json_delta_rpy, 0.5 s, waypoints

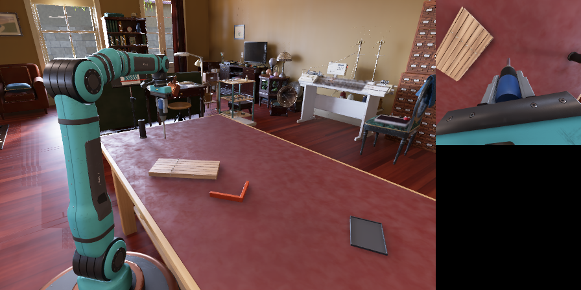R 655 111 249, 0 1 -100, 26 96 1, 35. Base. Camera -397 -642 578, 85 36 -38, 39 -92 0

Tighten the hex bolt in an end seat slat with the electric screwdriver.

{"arm": {"position": {"x": -57.7, "y": -105.6, "z": -22.3}, "rotation": {"roll": -0.3, "pitch": 0.1, "yaw": 1.2}, "grip": 0.23}, "base": {"forward": 0.0, "left": 0.1, "turn_left": 0.0}}
